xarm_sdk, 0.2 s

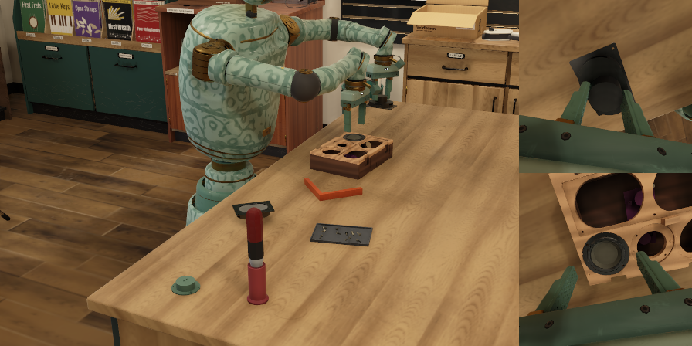R 455 58 103, 0 0 -100, -13 -99 0, 82. L 424 397 103, 0 -6 -100, -61 -79 5, 42. Base. Camera 1281 -2056 855, -45 81 -38, 88 48 -3
right.set_servo_cartesian([455.3, 57.5, 103.2, 180.0, 0.1, -7.5])
right.set_gripper_position(633)
left.set_servo_cartesian([424.0, 397.2, 102.8, 177.2, -2.0, -37.9])
left.set_gripper_position(326)
base.move(0.0, 0.0, 0.0)

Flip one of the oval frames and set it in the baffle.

right.set_servo_cartesian([457.3, 51.8, 125.6, 188.1, 0.9, -6.9])
left.set_servo_cartesian([431.9, 355.6, 126.7, 167.3, -8.9, -36.4])
left.set_gripper_position(233)
